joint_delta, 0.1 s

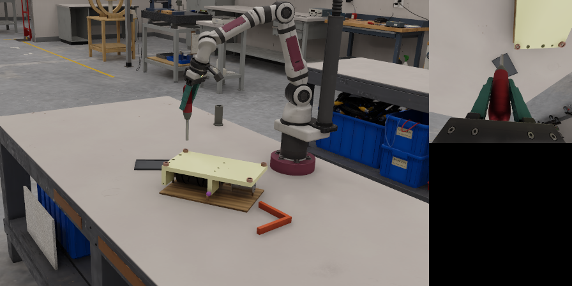R joints 19 12 106 -34 59 41, 367 -188 246, 14 -30 -94, 91 41 0, 33. Camera 1306 1280 699, -56 -77 -32, -81 58 4

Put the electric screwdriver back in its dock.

R582522470519481427467
